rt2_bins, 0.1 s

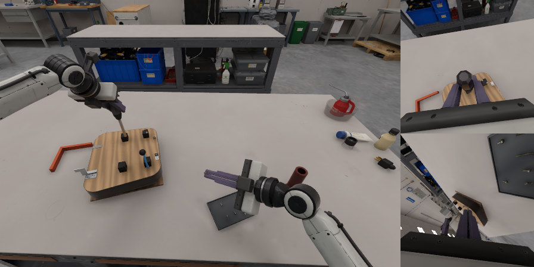R 491 -17 130, 53 75 -40, -79 26 -56, 2. L 713 335 225, 61 0 -79, 0 -100 -1, 31. Base. Camera 153 2 592, 76 2 -65, 3 -100 0

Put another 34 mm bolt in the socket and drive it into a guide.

0 128 129 129 137 133 123 255 128 128 128 128 128 128 213 128 128 128
